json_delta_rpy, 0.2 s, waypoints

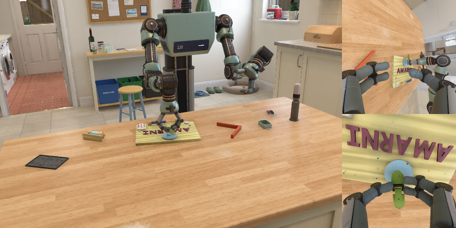R 572 -305 55, -1 -1 -100, 1 100 -1, 18, tips 0 -20 129, 12 16 131, -12 15 130. L 609 39 227, 28 -77 -57, -18 -63 76, 37, tips 0 28 130, 12 -26 131, -12 -26 131. Base. Camera 1844 -723 617, -89 30 -34, 33 94 -4

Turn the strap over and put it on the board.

{"right": {"position": {"x": 0.8, "y": -13.7, "z": -0.7}, "rotation": {"roll": 0.0, "pitch": -0.3, "yaw": -16.2}, "grip": 0.03, "thumb": {"thumb_x": 0.0, "thumb_y": 3.0, "thumb_z": -1.3}, "index": {"index_x": 0.0, "index_y": -2.4, "index_z": -0.5}, "middle": {"middle_x": 0.0, "middle_y": -2.4, "middle_z": -0.4}}, "left": {"position": {"x": 0.0, "y": 0.2, "z": 0.0}, "thumb": {"thumb_x": 0.0, "thumb_y": 0.2, "thumb_z": 0.0}, "index": {"index_x": 0.0, "index_y": -0.4, "index_z": -0.1}, "middle": {"middle_x": 0.0, "middle_y": -0.3, "middle_z": -0.1}}}
